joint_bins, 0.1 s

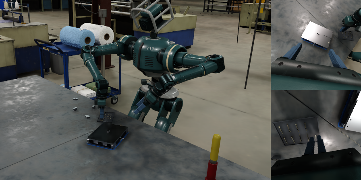R joints 90 13 -117 89 -90 63 -62, 446 -31 37, 1 0 -100, 67 74 1, 12. L joints -48 104 37 108 124 -41 -43, 475 299 209, 39 -54 -74, -81 -58 0, 90. Torso joints 374. Base. Camera 1499 1239 816, -68 -64 -34, -69 72 3

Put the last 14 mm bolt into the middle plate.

127 127 128 126 129 129 125 27 128 128 128 128 128 128 128 209 128 128 128 128
